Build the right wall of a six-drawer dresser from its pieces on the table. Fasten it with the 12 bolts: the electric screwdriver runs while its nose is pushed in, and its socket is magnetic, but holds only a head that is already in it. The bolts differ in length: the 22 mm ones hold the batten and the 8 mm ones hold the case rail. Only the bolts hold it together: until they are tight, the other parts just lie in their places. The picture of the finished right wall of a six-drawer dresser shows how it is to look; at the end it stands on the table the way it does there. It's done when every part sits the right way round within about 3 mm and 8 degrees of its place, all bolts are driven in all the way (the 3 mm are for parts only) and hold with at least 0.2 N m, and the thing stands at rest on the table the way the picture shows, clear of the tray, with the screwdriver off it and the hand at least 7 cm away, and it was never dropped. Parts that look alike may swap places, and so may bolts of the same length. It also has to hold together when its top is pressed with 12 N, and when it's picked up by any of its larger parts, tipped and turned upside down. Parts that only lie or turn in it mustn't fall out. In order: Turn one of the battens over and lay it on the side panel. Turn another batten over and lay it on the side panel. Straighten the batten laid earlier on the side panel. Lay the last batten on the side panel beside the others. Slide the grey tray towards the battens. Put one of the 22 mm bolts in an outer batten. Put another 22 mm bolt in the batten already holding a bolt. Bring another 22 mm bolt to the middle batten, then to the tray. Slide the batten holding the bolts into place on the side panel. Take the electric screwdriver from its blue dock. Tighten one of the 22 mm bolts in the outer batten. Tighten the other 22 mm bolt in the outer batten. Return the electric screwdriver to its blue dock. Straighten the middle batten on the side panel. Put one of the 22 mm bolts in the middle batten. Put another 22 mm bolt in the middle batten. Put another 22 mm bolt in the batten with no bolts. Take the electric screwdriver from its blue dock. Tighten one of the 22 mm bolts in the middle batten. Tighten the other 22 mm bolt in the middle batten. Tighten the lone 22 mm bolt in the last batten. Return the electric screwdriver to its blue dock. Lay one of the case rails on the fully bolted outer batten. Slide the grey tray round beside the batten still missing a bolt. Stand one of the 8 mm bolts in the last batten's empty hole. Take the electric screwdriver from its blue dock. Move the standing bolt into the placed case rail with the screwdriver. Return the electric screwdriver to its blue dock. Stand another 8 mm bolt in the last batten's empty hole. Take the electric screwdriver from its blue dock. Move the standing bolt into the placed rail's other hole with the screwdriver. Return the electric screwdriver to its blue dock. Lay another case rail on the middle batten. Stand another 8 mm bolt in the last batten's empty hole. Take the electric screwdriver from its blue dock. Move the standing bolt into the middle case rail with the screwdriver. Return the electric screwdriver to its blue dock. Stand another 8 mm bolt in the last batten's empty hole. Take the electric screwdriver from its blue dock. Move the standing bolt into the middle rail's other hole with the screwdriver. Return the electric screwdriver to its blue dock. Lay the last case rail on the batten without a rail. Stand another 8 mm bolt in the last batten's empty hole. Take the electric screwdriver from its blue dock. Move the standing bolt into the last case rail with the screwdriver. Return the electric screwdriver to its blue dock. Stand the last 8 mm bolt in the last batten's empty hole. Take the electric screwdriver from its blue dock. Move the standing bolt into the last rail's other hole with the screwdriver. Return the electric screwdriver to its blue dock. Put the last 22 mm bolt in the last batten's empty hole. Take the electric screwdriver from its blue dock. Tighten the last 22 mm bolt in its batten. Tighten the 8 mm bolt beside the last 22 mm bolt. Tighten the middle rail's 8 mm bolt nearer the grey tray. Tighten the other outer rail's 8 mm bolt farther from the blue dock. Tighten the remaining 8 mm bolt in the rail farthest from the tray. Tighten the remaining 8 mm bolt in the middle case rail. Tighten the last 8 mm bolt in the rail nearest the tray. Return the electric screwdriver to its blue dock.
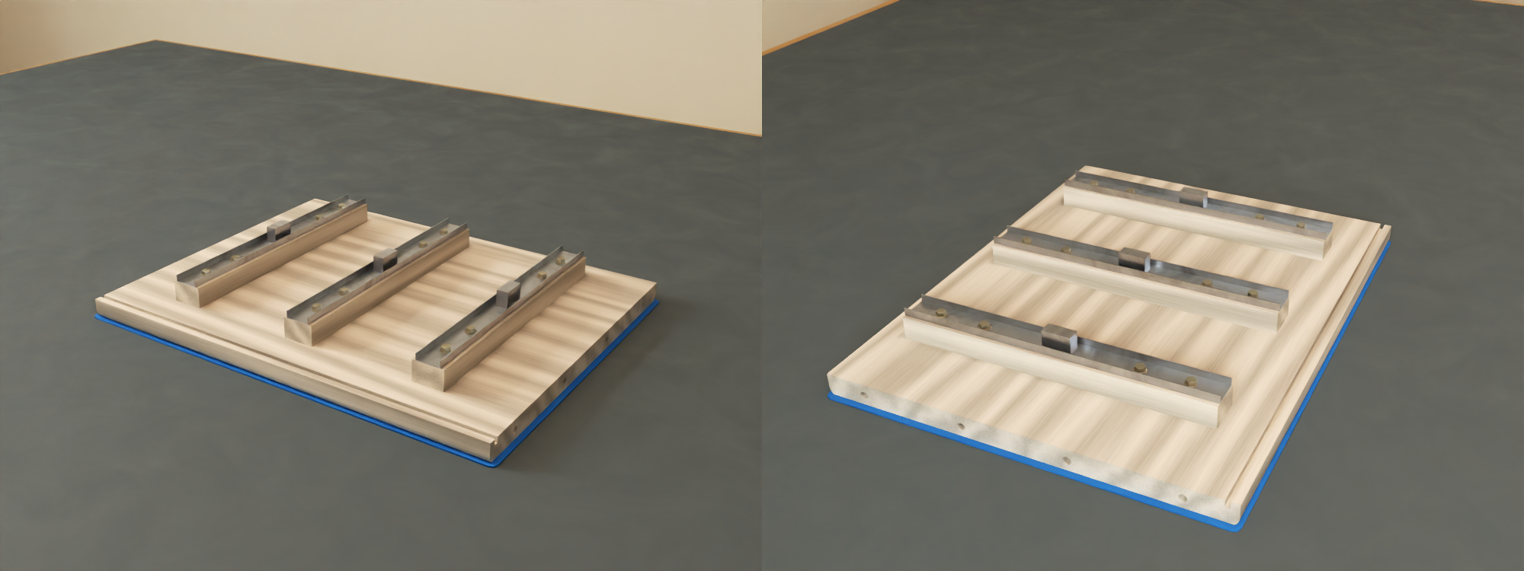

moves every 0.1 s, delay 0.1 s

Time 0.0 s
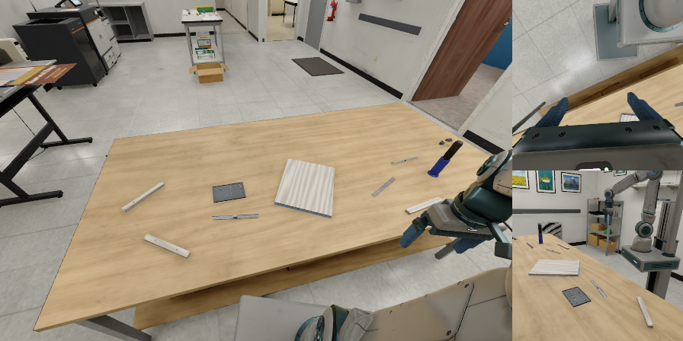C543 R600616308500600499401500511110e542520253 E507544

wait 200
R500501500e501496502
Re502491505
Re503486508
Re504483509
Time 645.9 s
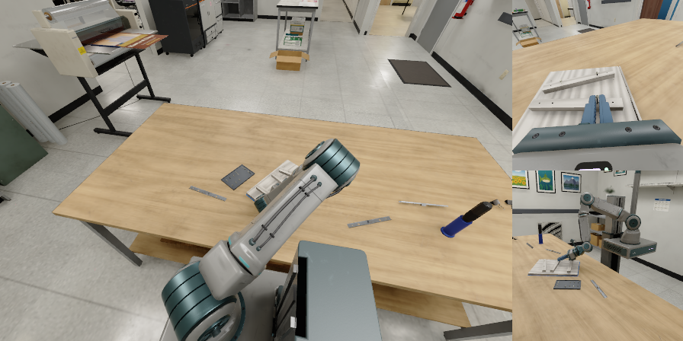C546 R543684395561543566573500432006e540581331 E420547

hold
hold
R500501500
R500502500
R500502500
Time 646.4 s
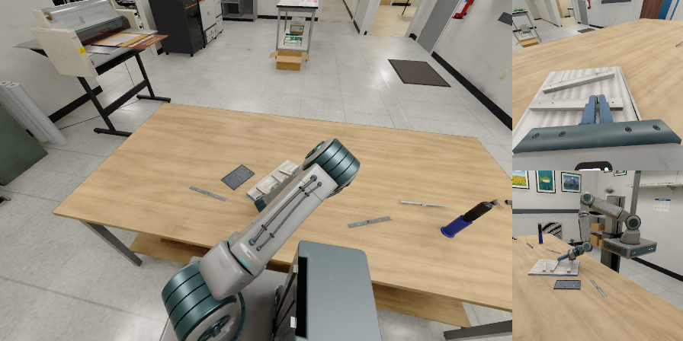C546 R543684395561543566573500432006e540581331 E420547

R500503500
R500500500
hold
hold
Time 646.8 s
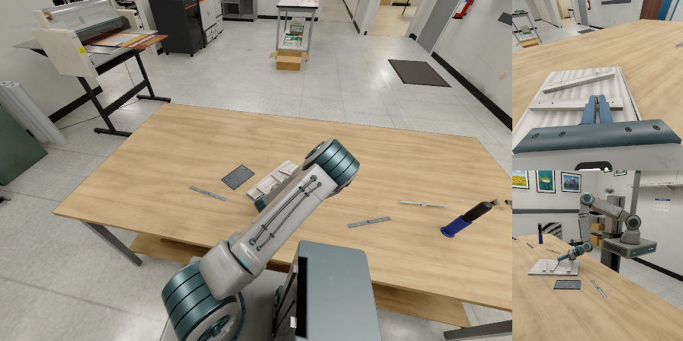C546 R543684395561543566573500432006e540581331 E420547

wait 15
R500499500
hold
hold
hold
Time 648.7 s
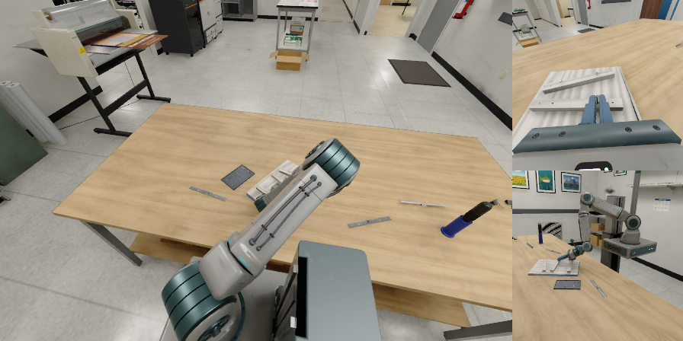C546 R543684395561543566573500432006e539581331 E420547

R500501501
hold
R500502500
R500502500
R500500500
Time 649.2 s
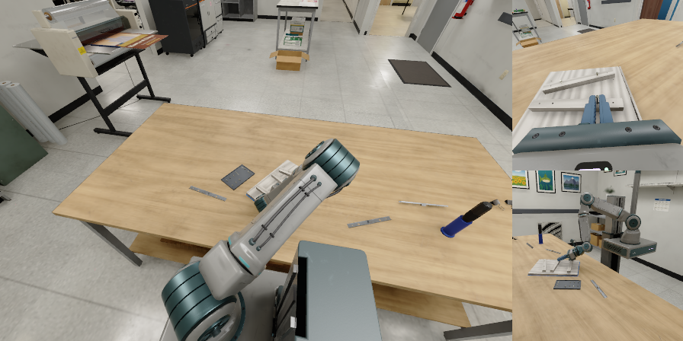C546 R543684396561543567573500432006e540581331 E420547

hold
hold
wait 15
R500499500
hold
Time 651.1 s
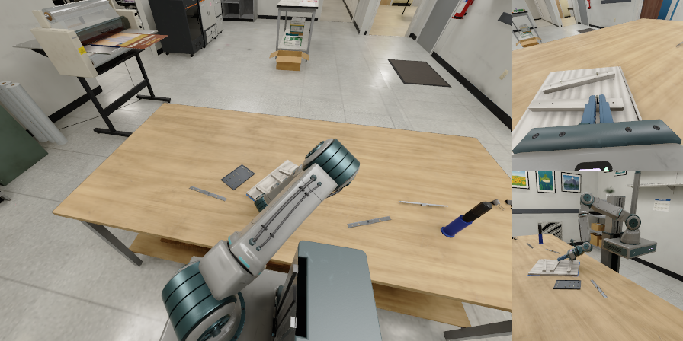C546 R543684396561543566573500432006e539581331 E420547

hold
hold
R500501500
hold
R500502500
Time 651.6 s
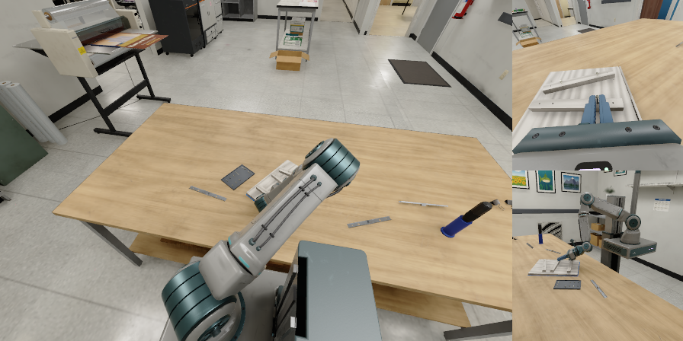C546 R543684396561543566573500432006e539581331 E420547

R500502500
R500500500
hold
hold
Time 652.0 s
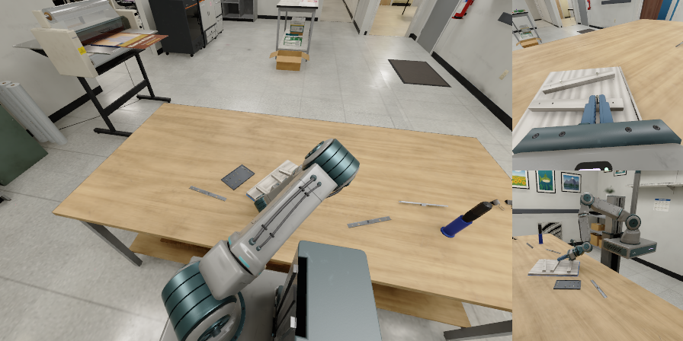C546 R543684396561543566573500432006e539581331 E420547

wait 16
R500499500
hold
hold
R500501499
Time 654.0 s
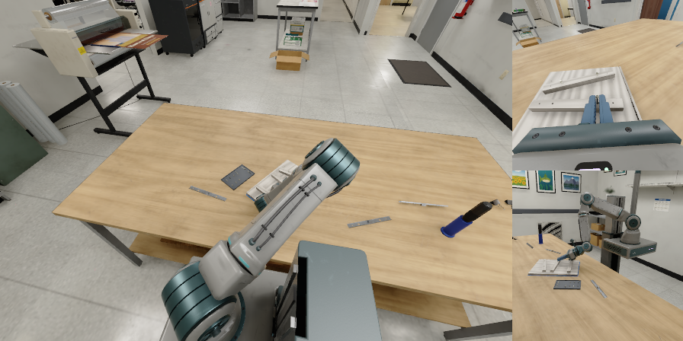C546 R543684396561543566573500432006e539581331 E420547

hold
R501502500
R500502500
R500500500
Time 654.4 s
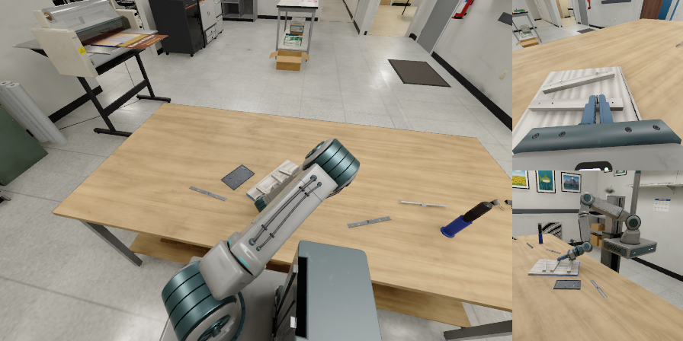C546 R543684396561543567574500432006e540581331 E420547

hold
hold
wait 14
R500499500
hold
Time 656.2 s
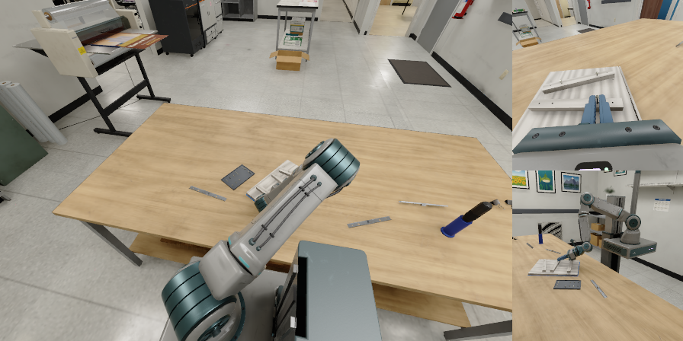C546 R543684395561543566573500432006e539581331 E420547

R500499499
R500500499
R500501500
R500502500
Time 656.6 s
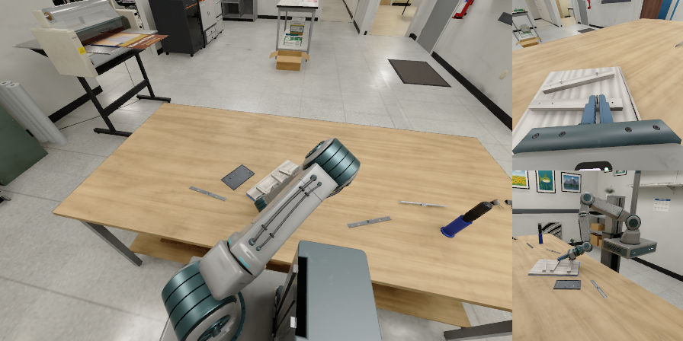C546 R543684395561543566573500432006e539580331 E420547

R500502500
R500500500
hold
hold
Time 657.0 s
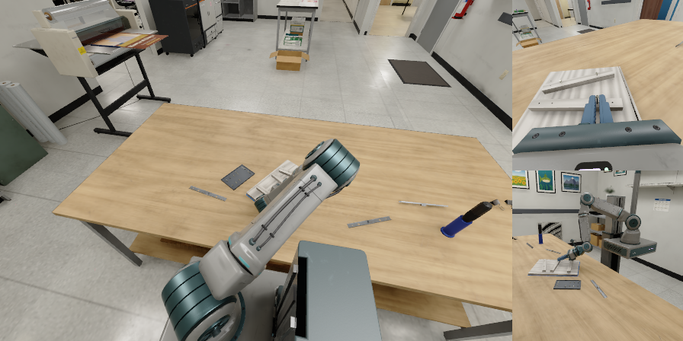C546 R543684395561543566573500432006e539581331 E420547

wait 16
R500499500
hold
R499499500
R499500500
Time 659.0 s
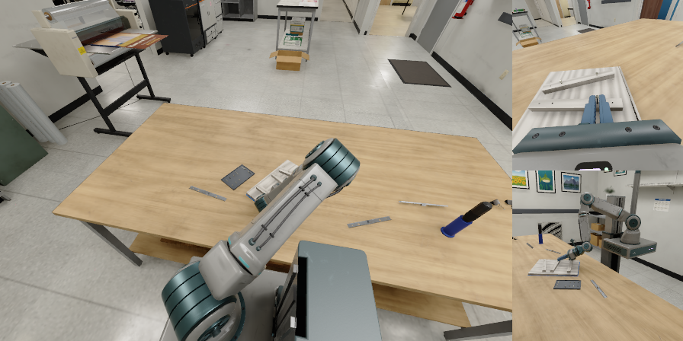C546 R543684395561543566573500432006e539580331 E420547

R499501500
R500502500
R500502500
R500502500
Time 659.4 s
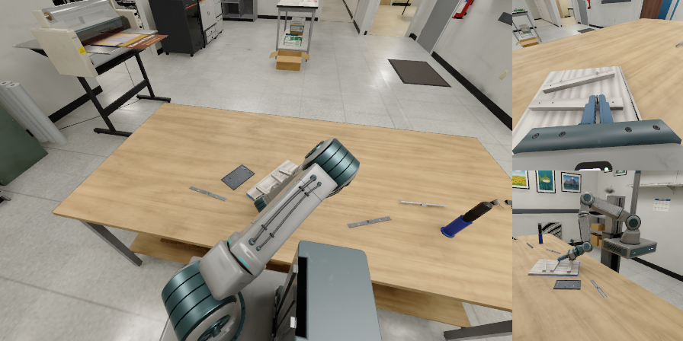C546 R543684395561543566573500432006e539581331 E420547

R500500500
hold
hold
hold
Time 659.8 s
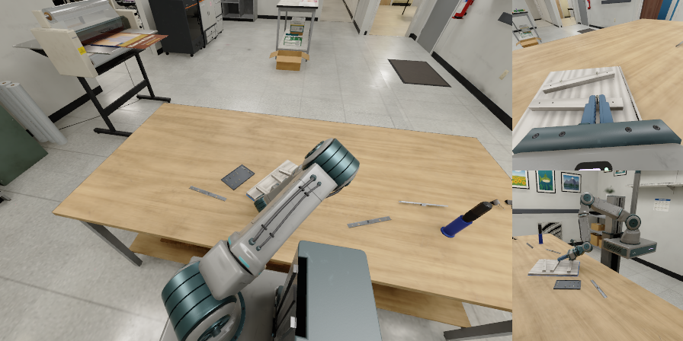C546 R543684395561543566573500432006e539581331 E420547

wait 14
R500499501
hold
R500499500
hold
R500501499
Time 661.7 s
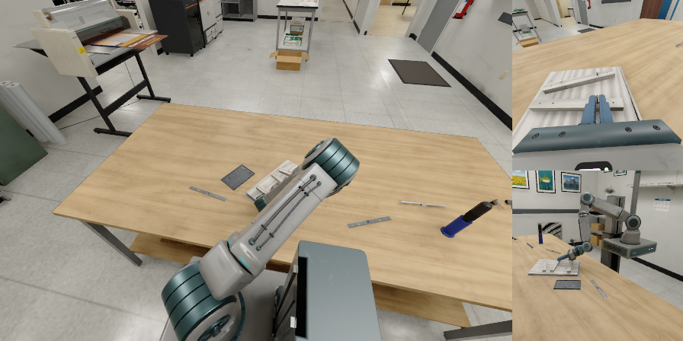C546 R543684395561543566573500432006e539580331 E420547

R500502500
R500502500
R500500500
hold
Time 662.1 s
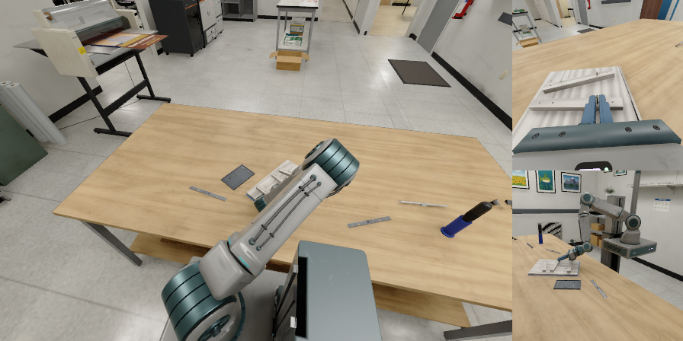C546 R543684395561543566573500432006e539581331 E420547

hold
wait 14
R500499501
R500498501
hold
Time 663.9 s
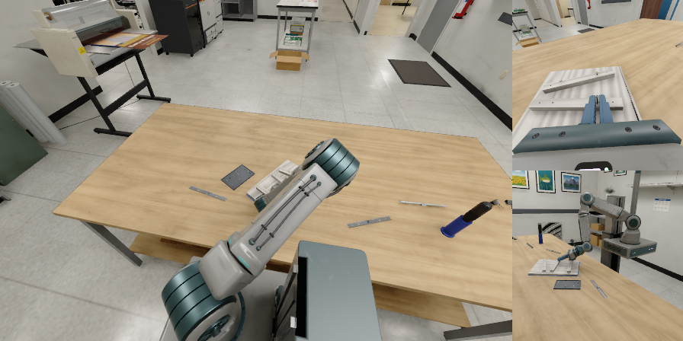C546 R543684395561543566573500432006e539580331 E420547

R500501500
hold
R500502500
R500502500
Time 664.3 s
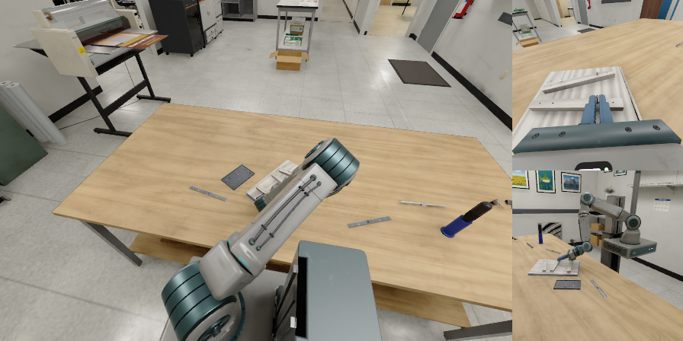C546 R543684395561543566573500432006e539581331 E420547

R500503500
R500500500
hold
hold
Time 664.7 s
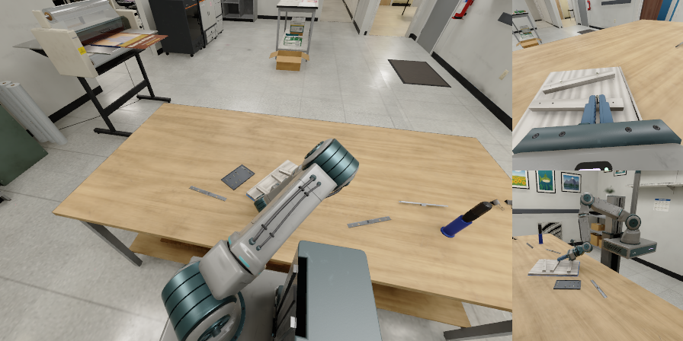C546 R543684396561543566573500432006e539581331 E420547

hold
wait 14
R500499500
hold
R501499500
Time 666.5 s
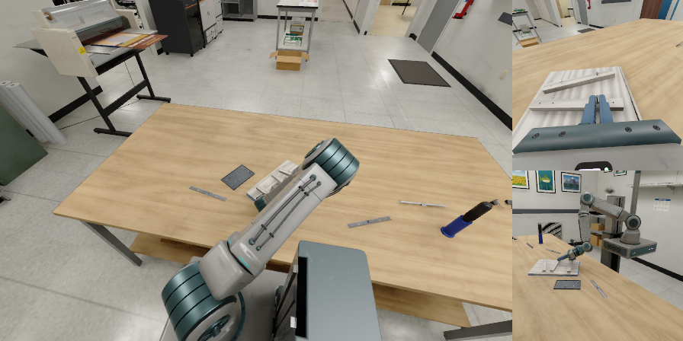C546 R543684396561543566573500432006e539580331 E420547

R501500500
R501501500
R500502499
R500502500
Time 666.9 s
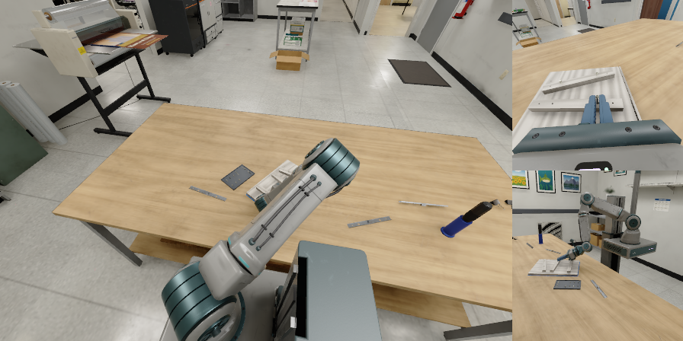C546 R543684396561543566573500432006e539581331 E420547

R500502500
R500500500
hold
hold
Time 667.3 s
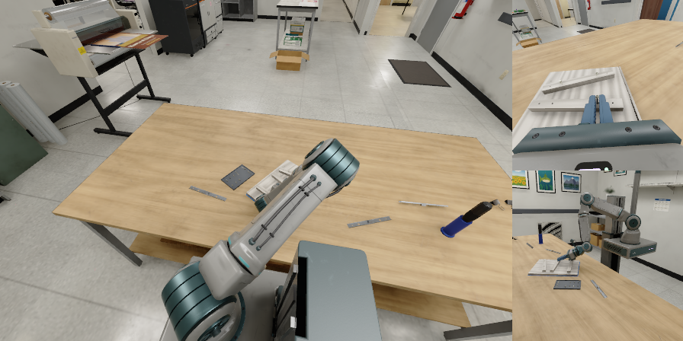C546 R543684395561543566573500432006e539581331 E420547

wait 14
R500499500
hold
R499500500
R498501500
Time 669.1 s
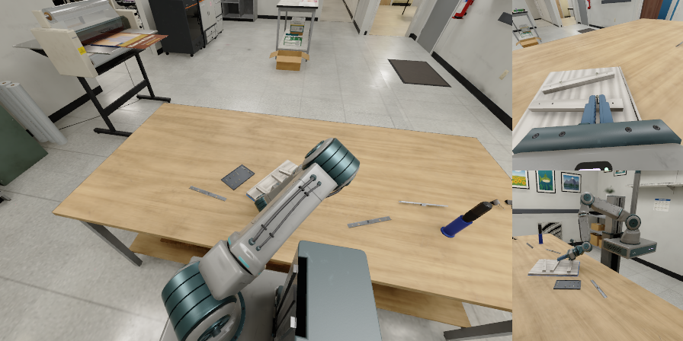C546 R543684396561543566573500432006e539580331 E420547

R498501500
R499501500
R499502500
R500503500
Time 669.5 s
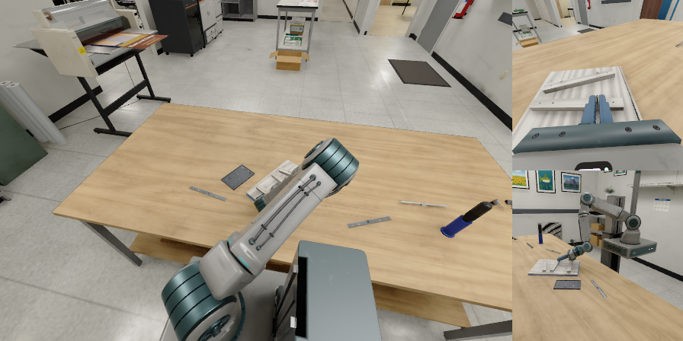C546 R543684396561543566573500432006e539581332 E420547

R500500500
hold
hold
hold
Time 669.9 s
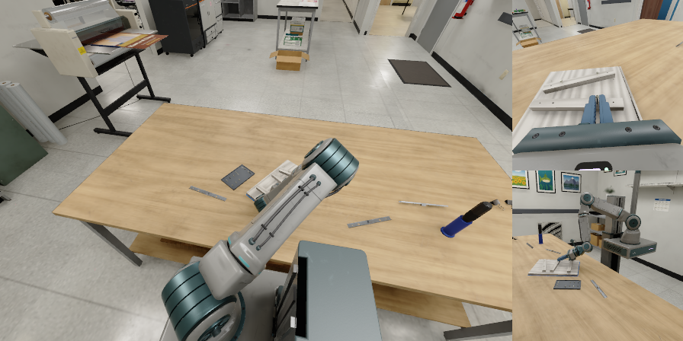C546 R543684396561543566574500432006e539581332 E420547

hold
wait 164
R499498500
R499496500
R499491500
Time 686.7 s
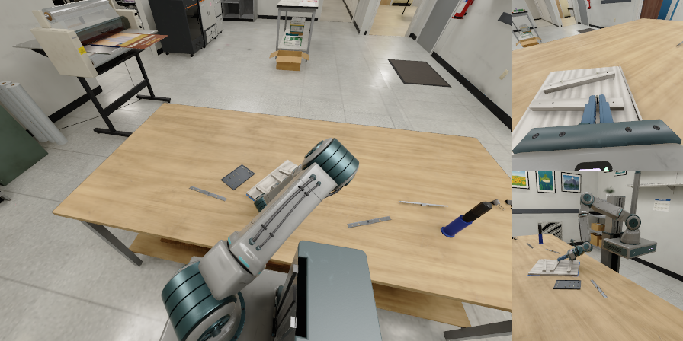C546 R543684395561543566573500432006e539581331 E420547

R500488500499499501500
R500485500497497501500
R499484500493494502500
R498486501486489503500
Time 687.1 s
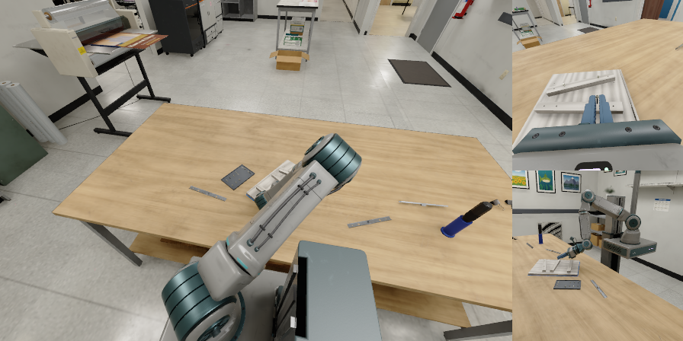C546 R542679395559546567575499434006e537572328 E420547

R497490501481484504500
R495495501476479505500
R493499502474476504500
R490499504473474503500
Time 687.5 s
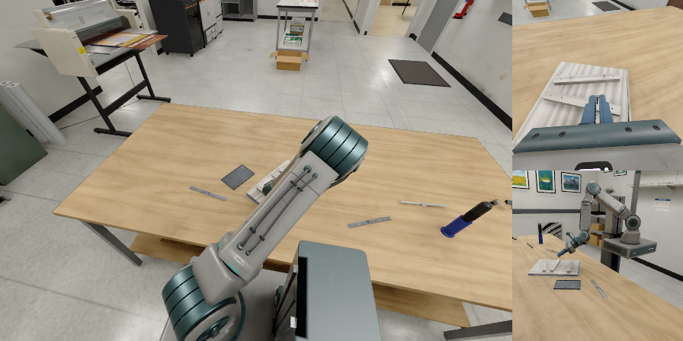C546 R541676396544563564587489451006e532560323 E420547

R488500504474475501500
R486500506476476500500
R485501507478478499500
R484501508479479498500
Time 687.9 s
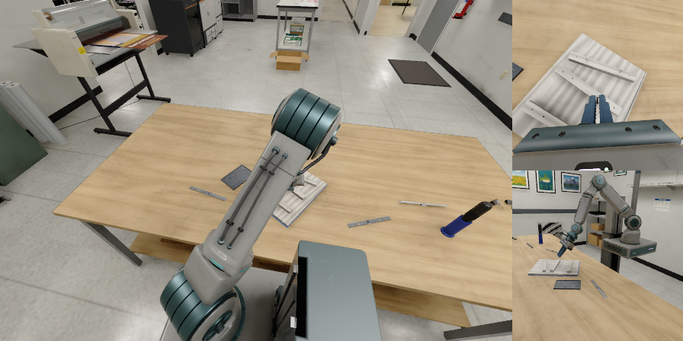C546 R536676398520586547598480495006e511548330 E420547

R482500509480480497500
R479501510479480496500e438511535
R473502512477478495500
R468502515475477494500
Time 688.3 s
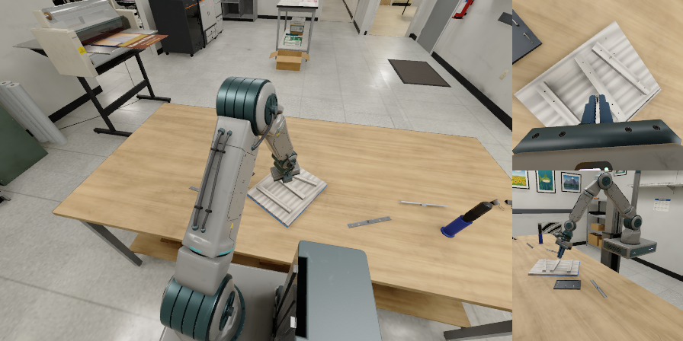C546 R529676402514596525593479529006e486552344 E420547

R460502518475478494500
R456502519476480494500
R454502520479483495500
R454502521483487496500
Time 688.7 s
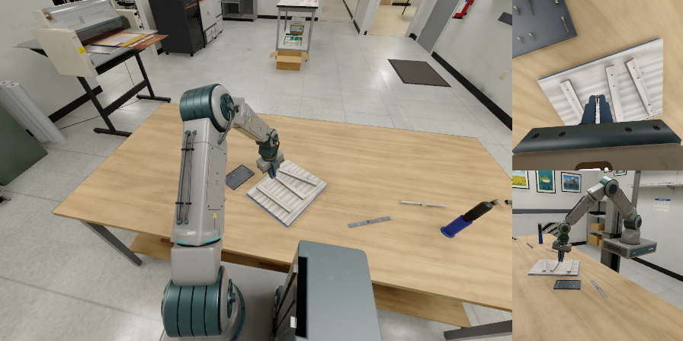C546 R513676409518598497578488561006e466563353 E420547

R454503523486490497500
R455504525489492498500e481530514
R456506524491494499500
R460509520494496499500
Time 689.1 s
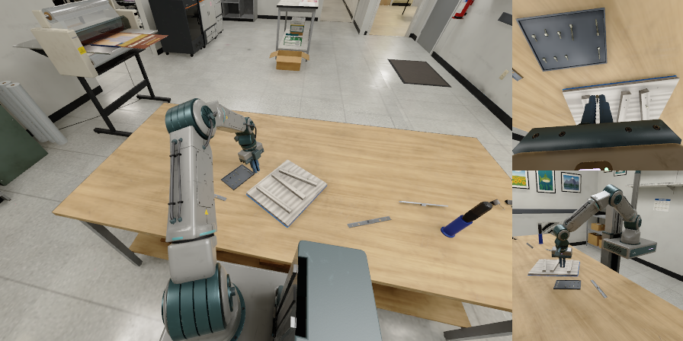C546 R494677418524595481568497573006e457576359 E420547

R467515515496497500500
R477521511498498500500
R489525506
R495525502
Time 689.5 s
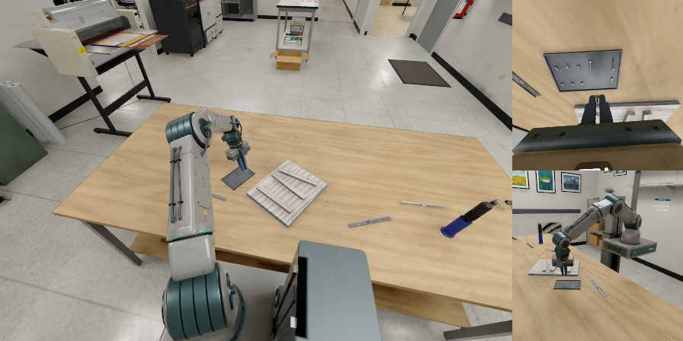C546 R482684424525594477565501576006e453586363 E420547

R499519500
R501513500
hold
hold
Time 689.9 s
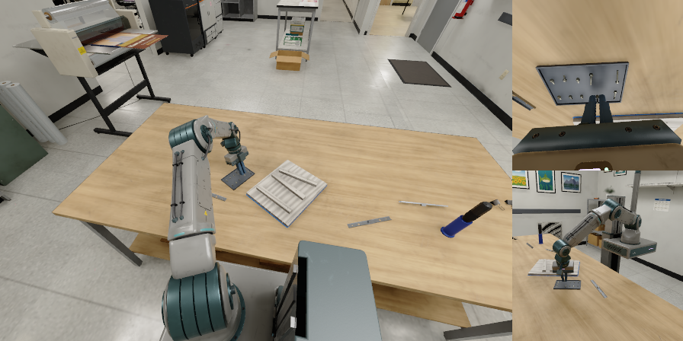C546 R482691424525594477565501576006e454590364 E420547

hold
R500500500
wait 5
R500501500
R500503500
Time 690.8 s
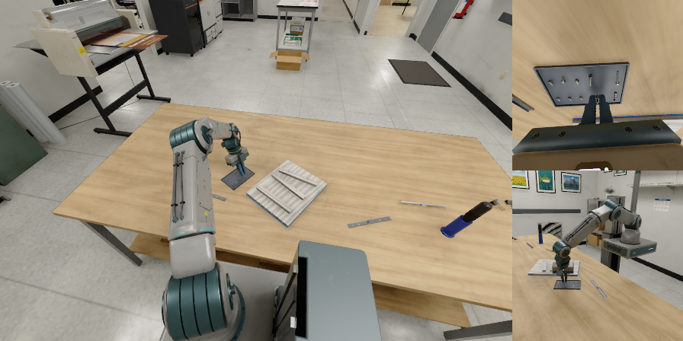C546 R482691424525594477565501576006e454590364 E420547

R500504500
R500504500
R500503499
R501502499
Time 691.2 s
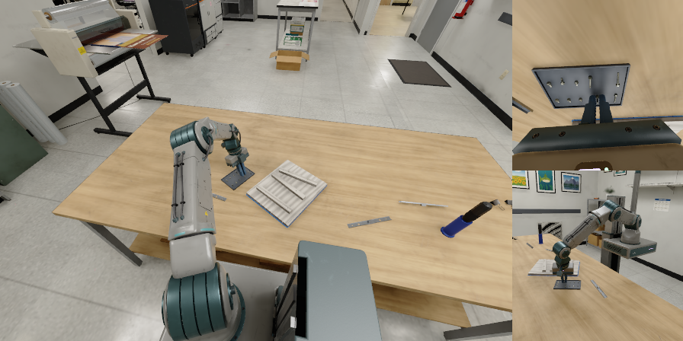C546 R482693425525594477565501576006e454591364 E420547

R500502499
R500502500
R500502500
R500502500
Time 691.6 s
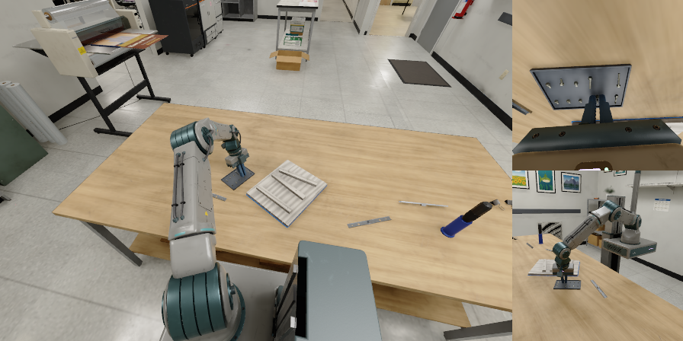C546 R482694424525594477565501576006e454592364 E420547

R500500500
hold
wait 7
R500500499500500500514
R500500499500500500506
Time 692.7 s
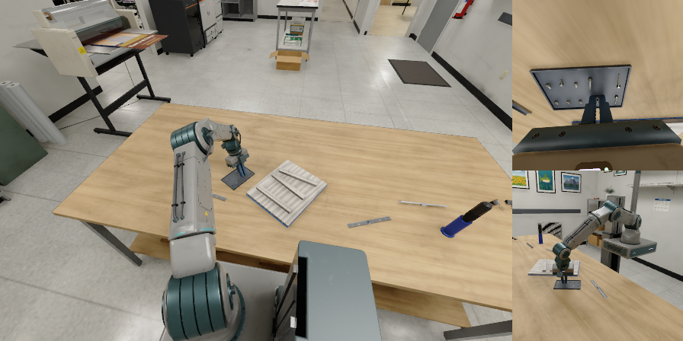C546 R482694424525594477565501576014e454592364 E420547

hold
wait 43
R501498500
R501495500
R501489500
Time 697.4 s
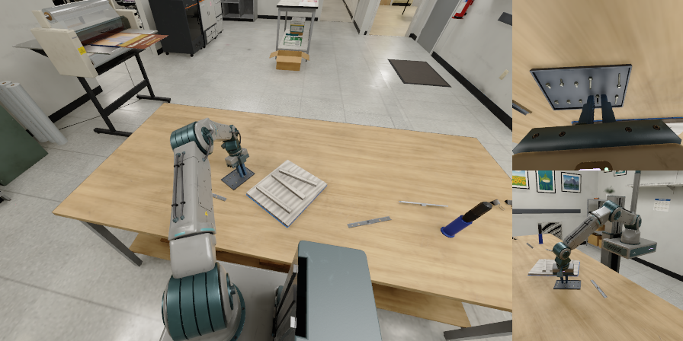C546 R482693424525594477565501576012e454591364 E420547

R501484500
R507482500501499501500
R516483499501499502500
R528486498502498504500
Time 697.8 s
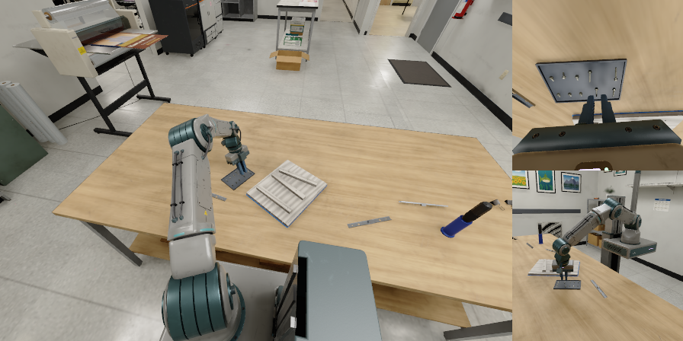C546 R484687424525594478565501576012e455586363 E420547

R538488497503497505500
R546490495504496506500
R550492494504495506530
R552494494504495507500
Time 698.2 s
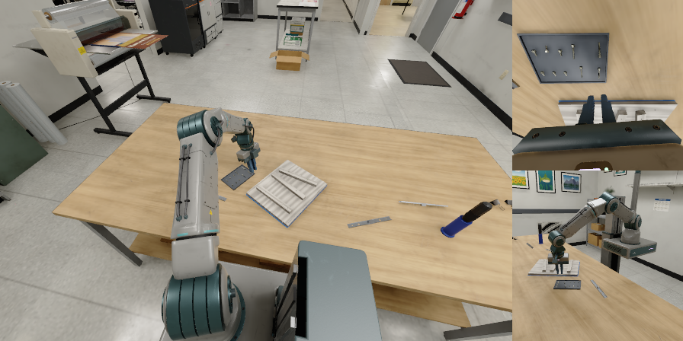C546 R497683423519597482562502579012e463580362 E420547

R552495495504495507500
R553495495505495507500
R554494495505495506500
R554494495505495506500e548498491
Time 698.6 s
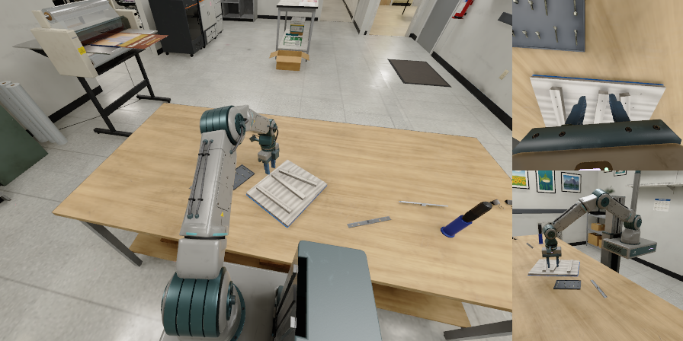C546 R521681421510599490555503584042e484575359 E420547

R553496495505495506500
R548498495505496506500
R541499496504497505500
R529501497503497504500
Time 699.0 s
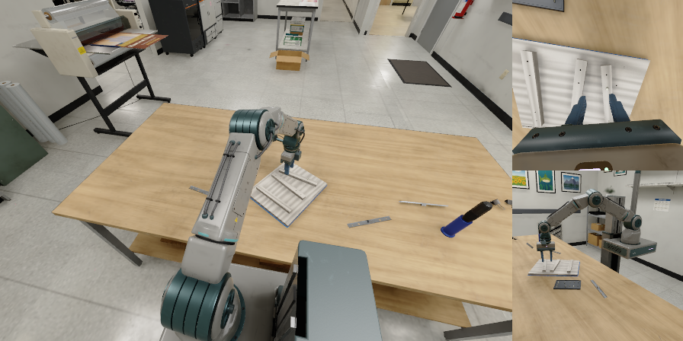C546 R541679419502600497549501587042e501577356 E420547

R519502499
R509502500
hold
hold
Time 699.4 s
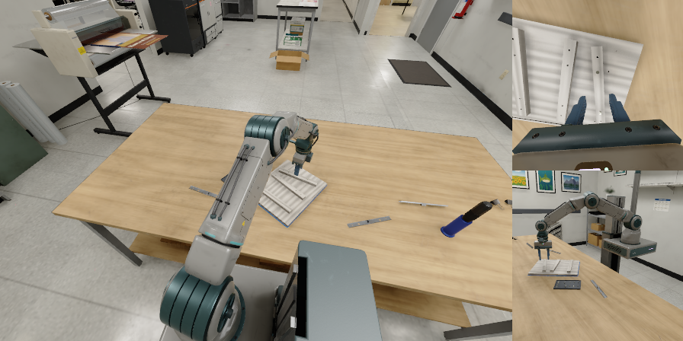C546 R549680419499600499547501588042e506579355 E420547

hold
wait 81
R500501500
R500503500
R501507500500501500500
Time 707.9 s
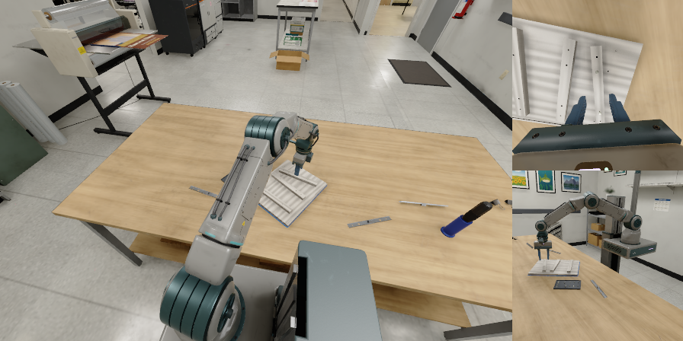C546 R549680419499600499548501588042e506579355 E420547

R501512501501502500500
R502516501
R502517500500501500500
R502516500
